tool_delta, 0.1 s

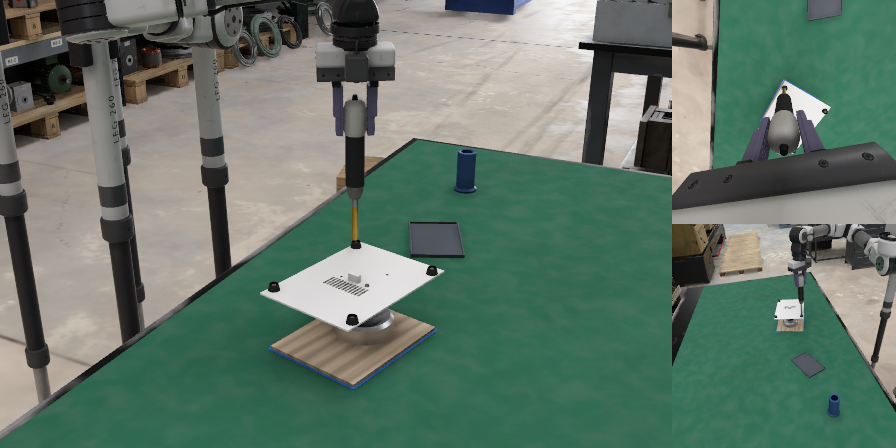R 25 377 1215, 0 100 -1, 100 0 4, 35. Base. Camera 670, 0 40 92, 100 1 0

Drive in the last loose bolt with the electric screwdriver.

R500500499500500500466
